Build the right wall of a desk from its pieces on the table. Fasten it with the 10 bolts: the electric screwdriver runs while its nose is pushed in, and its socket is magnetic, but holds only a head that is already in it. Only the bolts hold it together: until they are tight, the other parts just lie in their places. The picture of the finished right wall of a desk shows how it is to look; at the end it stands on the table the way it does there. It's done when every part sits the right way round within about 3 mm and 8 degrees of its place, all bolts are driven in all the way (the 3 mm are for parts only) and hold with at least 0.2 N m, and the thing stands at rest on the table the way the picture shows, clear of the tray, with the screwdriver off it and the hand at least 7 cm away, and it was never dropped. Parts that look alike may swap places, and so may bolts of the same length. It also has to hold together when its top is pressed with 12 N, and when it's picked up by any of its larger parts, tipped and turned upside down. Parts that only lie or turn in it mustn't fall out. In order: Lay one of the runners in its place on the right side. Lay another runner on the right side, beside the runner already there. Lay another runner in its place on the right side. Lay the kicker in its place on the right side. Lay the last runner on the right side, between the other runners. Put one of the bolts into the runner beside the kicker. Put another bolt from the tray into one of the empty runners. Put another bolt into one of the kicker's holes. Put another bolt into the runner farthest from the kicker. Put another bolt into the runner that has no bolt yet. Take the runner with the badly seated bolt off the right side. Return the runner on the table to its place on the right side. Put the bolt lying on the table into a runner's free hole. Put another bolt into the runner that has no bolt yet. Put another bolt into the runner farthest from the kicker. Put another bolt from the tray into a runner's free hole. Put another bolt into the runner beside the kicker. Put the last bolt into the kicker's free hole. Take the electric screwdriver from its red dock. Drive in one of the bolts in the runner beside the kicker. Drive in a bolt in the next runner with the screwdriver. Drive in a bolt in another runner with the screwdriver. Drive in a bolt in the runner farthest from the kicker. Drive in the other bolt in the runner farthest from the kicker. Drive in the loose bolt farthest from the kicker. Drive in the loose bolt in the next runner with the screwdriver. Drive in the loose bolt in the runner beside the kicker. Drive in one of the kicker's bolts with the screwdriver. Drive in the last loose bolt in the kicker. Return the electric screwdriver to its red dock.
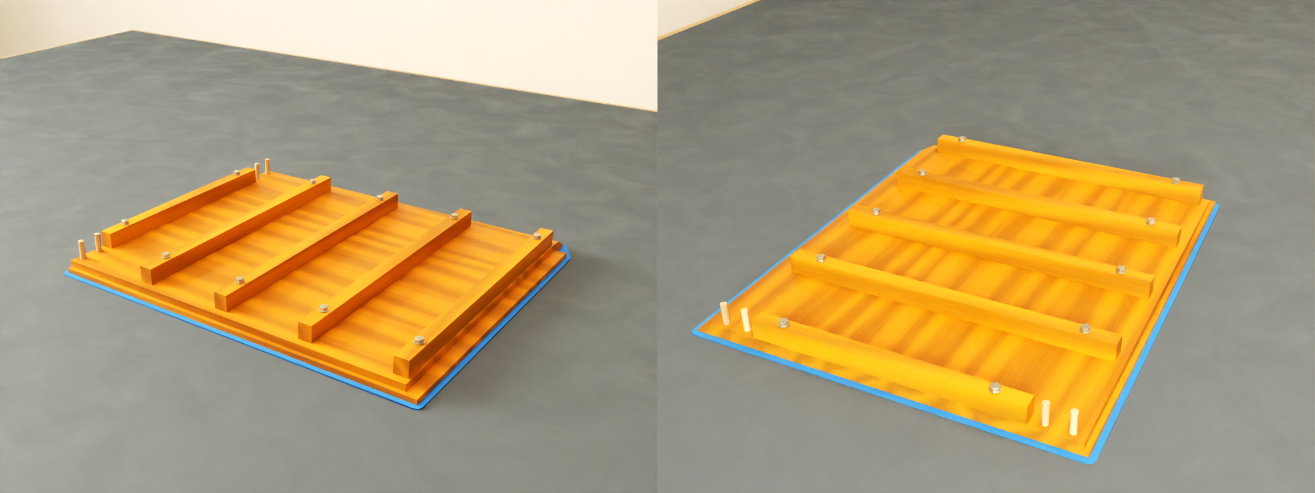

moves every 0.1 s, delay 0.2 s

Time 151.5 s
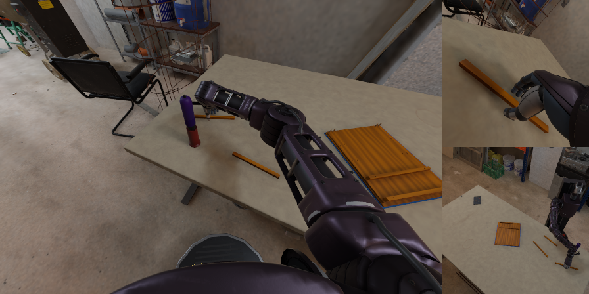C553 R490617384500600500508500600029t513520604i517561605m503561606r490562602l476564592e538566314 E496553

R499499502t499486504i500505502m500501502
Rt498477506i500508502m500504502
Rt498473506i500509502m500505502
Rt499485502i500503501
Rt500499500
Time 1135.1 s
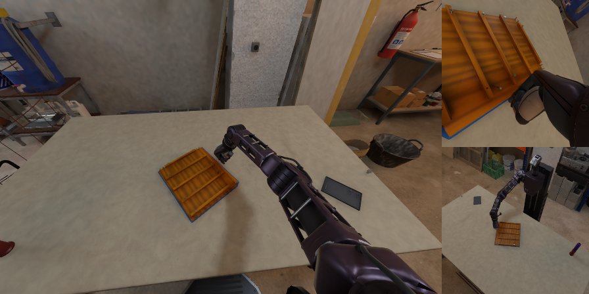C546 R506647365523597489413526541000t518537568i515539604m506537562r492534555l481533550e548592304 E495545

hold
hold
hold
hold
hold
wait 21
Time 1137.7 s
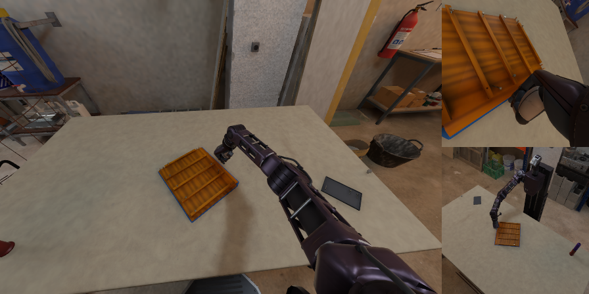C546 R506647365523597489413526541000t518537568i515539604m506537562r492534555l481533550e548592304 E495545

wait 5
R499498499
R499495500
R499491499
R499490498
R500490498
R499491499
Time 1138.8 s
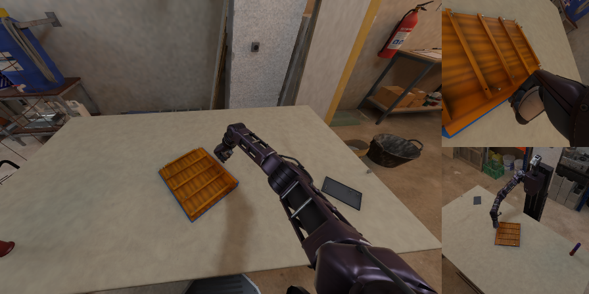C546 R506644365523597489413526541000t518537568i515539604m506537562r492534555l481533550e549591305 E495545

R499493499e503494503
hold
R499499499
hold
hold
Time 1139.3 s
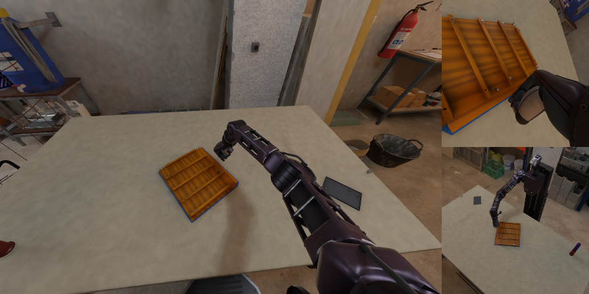C546 R505641365523597489413526541000t518537568i515539604m506537562r492534555l481533550e550589305 E495545

hold
Rt500500505i499507502
Rt499495521i498523504
Rt496477535i497538503
Rt495457530i498543498
Rt497459517i500533496l501500500
Rt498472503
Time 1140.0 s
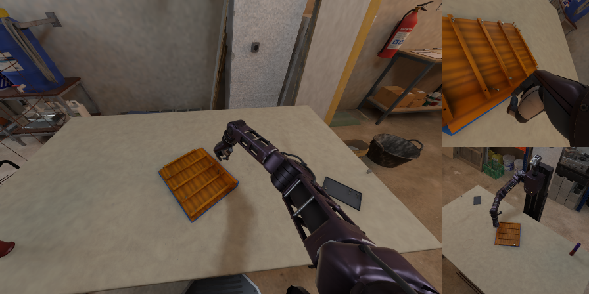C546 R505641365523597489413526541023t514518601i512571608m506537562r492534555l481533550e550589305 E495545

Rt500488498
hold
hold
R499499499500501500500t500507500i500492501
R499499498500503500500t500513497i500488497
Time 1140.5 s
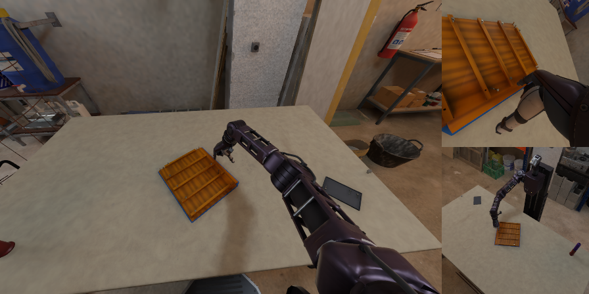C546 R505641365523597489413526541060t513490603i513589604m506537562r492534555l482533550e550589305 E495545

R499499498500506501500t500516490i500489495
R500499499500509501500t500513487i500488486
R500500498501512501500t500509492i500491493
R499500497501515502500t500510500i501488497m500500499r500500499l500500499
R499500497501517502500t501519496i503481494m500500497r500500497l500500498
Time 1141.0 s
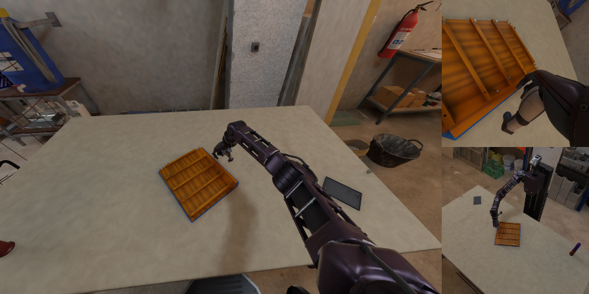C546 R505641364520597487419524553032t513509593i513569594m506537562r492534555l482533550e552591304 E495545

R499500498501518502500t502525491i504476486l501500498
R499500498501518502500t502518490i503483488m500500497l501501498
R500501498502518502500t499490500i498511502m500500503r500500502l500500502
R500501498502518501500t499489504i497511508
R500501497501517501500t500491504m500499503r500500502l500500501
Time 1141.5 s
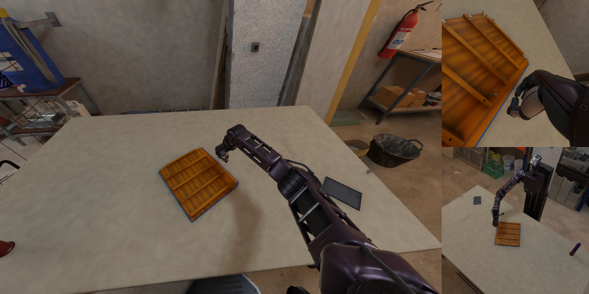C546 R505642364511598483440520577000t515531586i516548585m506537559r492534553l482533548e556595301 E495545

R499500496502518501500i500497502m500500501r500500501l500500501
R499500496502518502500t500502500
R499500496502518502500t500504500e503504497
R498501496502518501500t500506499i501495498m500500499e504500499
R498501495502517500500t501513495i502488494m500500498r500500498l501501498e503498501
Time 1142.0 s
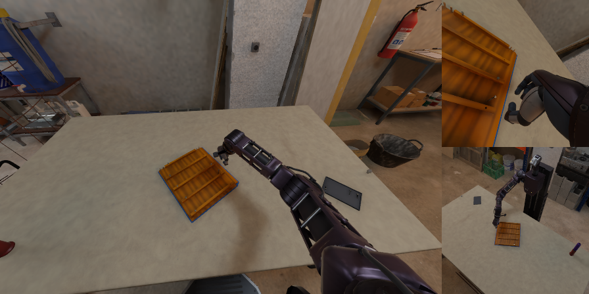C545 R505642362503599484468516593009t514524590i515554592m506536562r492534555l482533550e558599298 E495545

R498501495502517500500t502520489i504482488m500500497e502498501
R499501495502518501500t502516491i503486491m500500497r500500497e502497502
R499500495502518501500t499492503i498509505m499500502r500500502l500500501e501496502
R499500495502518500500t499491504m500500502r500500502e499496503
R498501495502518500500m500500502e497496504
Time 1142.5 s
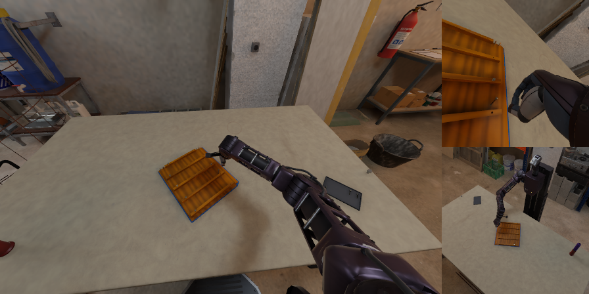C546 R504643360497599488500512599000t515534587i517544587m506536559r492534553l482533548e559597299 E495545

R497501495502518500500m500500501e497490507
R497501495502517500500e498478513
R497501495502517500500e496469518
R498501496502518500500e492466519
R498500496502518499500e487467517
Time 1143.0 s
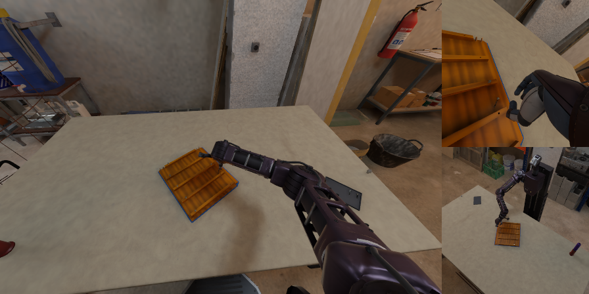C545 R503644358493600494536508593006t514526590i515553592m505536562r492534555l482533549e557589304 E495545

R498500495502518499500e483470514
R499501495502518499500e480473512
R499501496502518499500e477476509
R498501495501518499500e475479507
R498500495501518499500e474482505
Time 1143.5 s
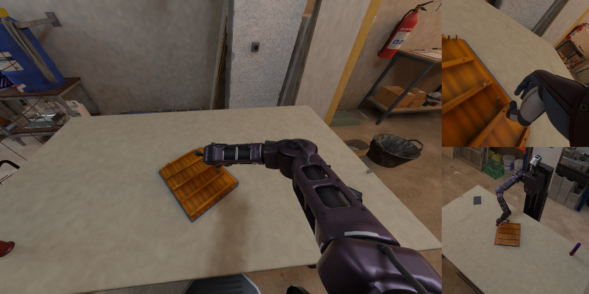C546 R503645356494600501565504576006t514526590i515553592m505536562r492534555l482533549e548574311 E495545

R498501495502517498500e476487503
R498503496502515498500e477492501
R499507497501513499500e481498500
R499508498501509499500
R499509498500506499500e490505498
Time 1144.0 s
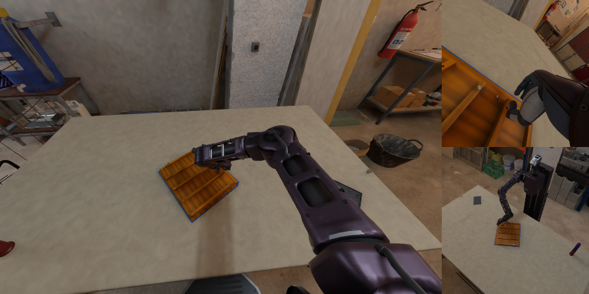C545 R503647355496600504582501557006t514526590i515553592m505536562r492534555l482533549e536567313 E495545

R499508498
R498506498
hold
hold
hold
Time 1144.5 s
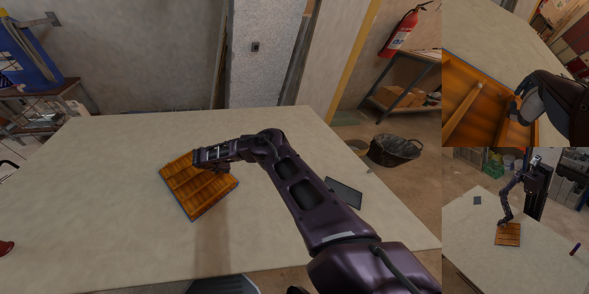C546 R502650355497600504585500552006t514526590i515553592m505536562r492534555l482533549e533569312 E495545

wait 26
R500500500
R499500501
R499500502
R498499503
R498500504
R497500504
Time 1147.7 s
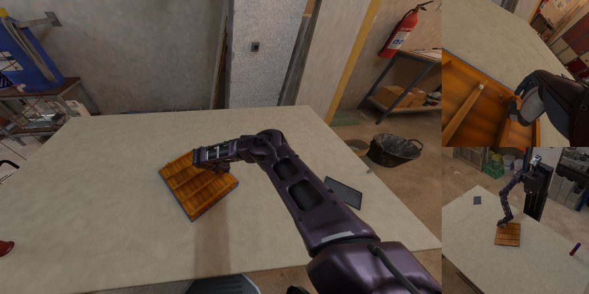C546 R502650356497600504585500552006t514526590i515553592m505536562r492534555l482533549e532570312 E495545

R496500504
R496500503
R497500503501500500500
R498501503
R498502502
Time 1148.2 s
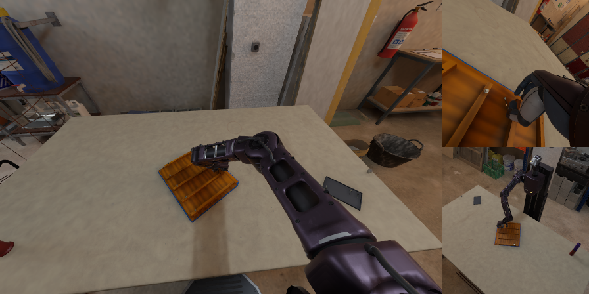C546 R501651358497600505585500552006t514526590i515553592m505536562r492534555l482533549e530571312 E495545

R499503501
R499504500
R499505499
R499505499
R499505499
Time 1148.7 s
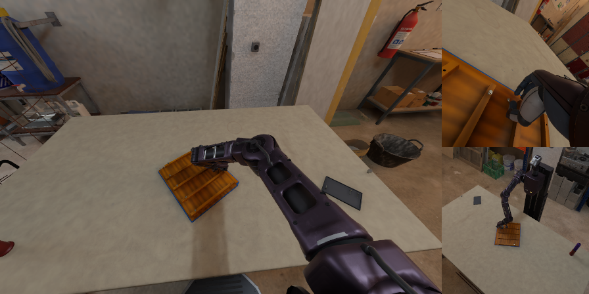C546 R500653359497600505585500552006t514526590i515553592m505536562r492534555l482533549e528573311 E495545

R500504499
R500504499
R500503498
R500502498
R500502499
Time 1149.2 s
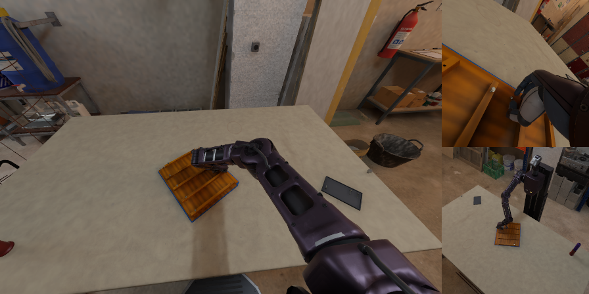C546 R500656359497600505585500552006t514526590i515553592m505536562r492534555l482533549e528575310 E495545

R500501499
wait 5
R499500499
hold
R499501499
hold
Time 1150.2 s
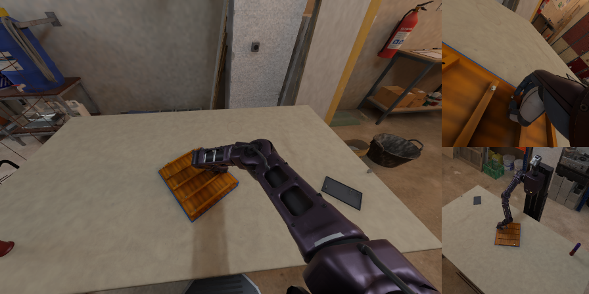C546 R500656359497600505585500552006t514526590i515553592m505536562r492534555l482533549e528576310 E495545

R499500499
R499500499
hold
hold
hold
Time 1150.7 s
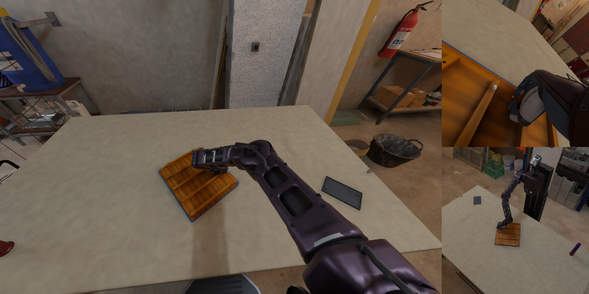C545 R500657359497600505585500552006t514526590i515553591m505536562r492534555l482533549e527576310 E495545

hold
R500500499
Re509516496
hold
R501500499
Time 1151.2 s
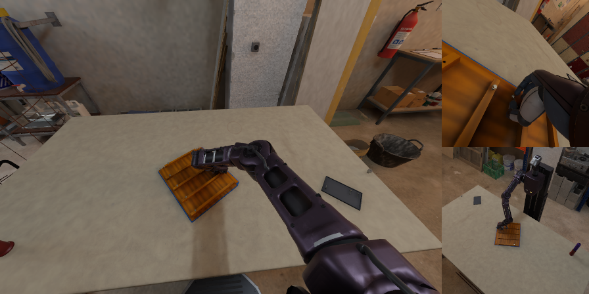C546 R500657359497600505585500552006t514526590i515553591m505536562r492534555l482533549e529579309 E495545

R500499499
hold
hold
Rt500504500i500497500
Rt501503499i501498499
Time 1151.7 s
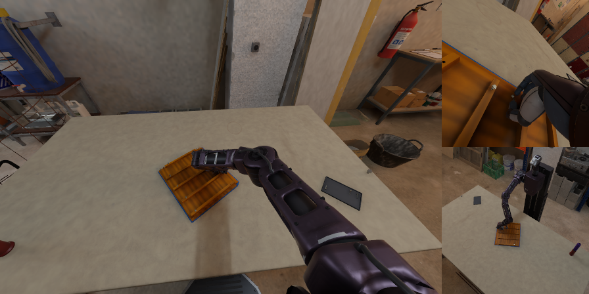C546 R501657359497600505585500552006t514526590i515553592m505536562r492534555l482533549e530581309 E495545

Rt501503499i501497499m500500498r500500498l500500498
Rt500502499i500498499m500500497
Rr500500497l500500498
Rt500501500m500500497l500500498
Rt500501500i500499500r500500498
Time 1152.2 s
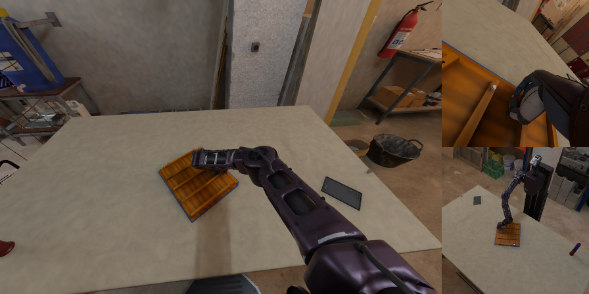C546 R501657359497600505585500552000t514530589i515549591m505536559r492534553l482533547e530581309 E495545

Rt500501500m500500498r500500498
Rt500502500i500499500m500501498r500501498l500501499
Ri500499500
Ri500498500
Rt500501500
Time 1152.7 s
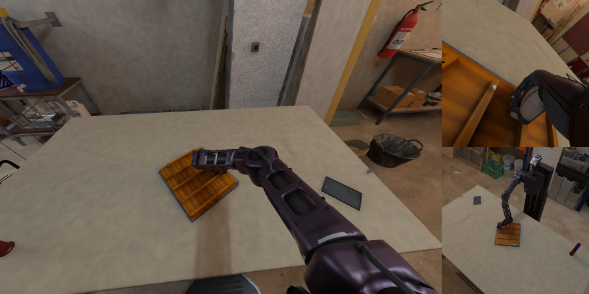C546 R501657359497600505585500552000t515531589i515548591m505537556r492535550l482534546e530581309 E495545

Rt500501500
Rt500502500i500499500
Ri500499500
hold
Rt500502500i500498500
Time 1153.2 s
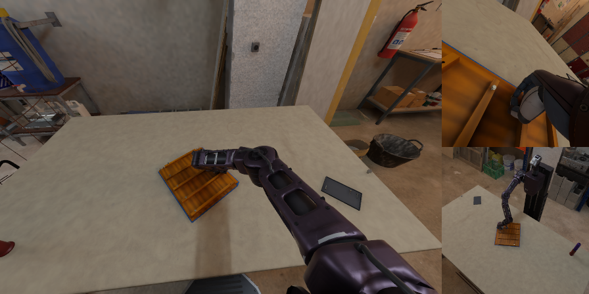C546 R501657359497600505585500552000t515533590i516546591m505537556r492535550l482534546e530581309 E495545

hold
R499499499e497496501
R499497499t500502499i500498499
R499495499
R500493499e500491503
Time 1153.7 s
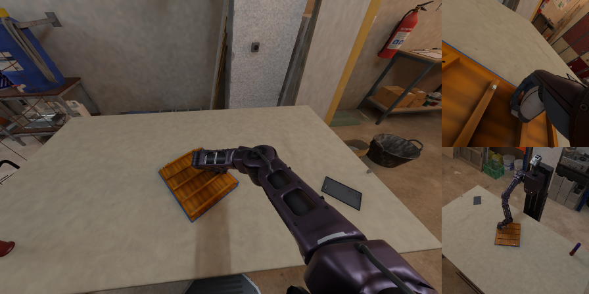C546 R500657359497600505585500552000t515534590i516545591m505537556r492535550l482534546e529579309 E495545

R500491499
R500490499e500489504
R500492499
R500495499
hold
